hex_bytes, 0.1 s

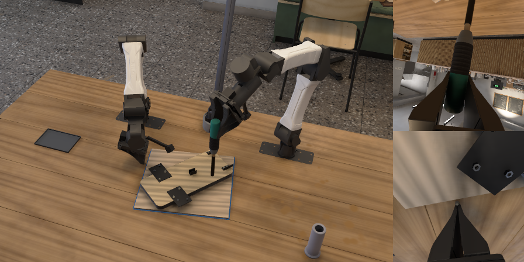R -181 1135 1178, -19 98 3, -14 1 -99, 1. L 69 860 1019, -67 51 -54, 63 0 -78, 30. Camera 1150, 1 64 77, 100 -1 0

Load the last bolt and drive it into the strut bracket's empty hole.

80A80E7987E08AA832FFF7C87A481781A7BB812BD2
